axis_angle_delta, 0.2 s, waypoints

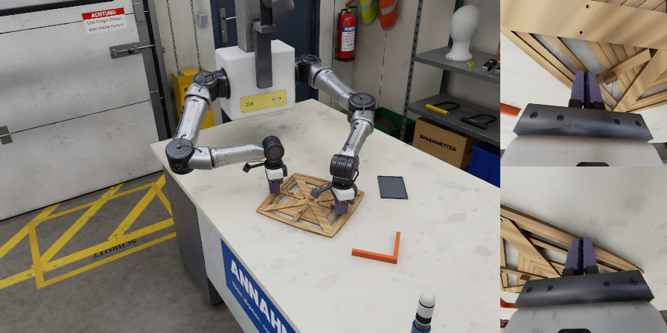R 433 -100 27, 0 0 -100, -98 22 0, 5. L 649 60 26, 0 0 -100, -98 21 0, 5. Base. Camera 1651 -568 896, -82 26 -51, 33 94 -6

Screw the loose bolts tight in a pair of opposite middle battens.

right position: 0.0 0.0 0.0; rotation: -0.26 0.12 0.96 0.3; gripper: 1.0
left rotation: 0.17 -0.08 0.98 0.1; gripper: 1.0
base: 0.0 0.0 0.0
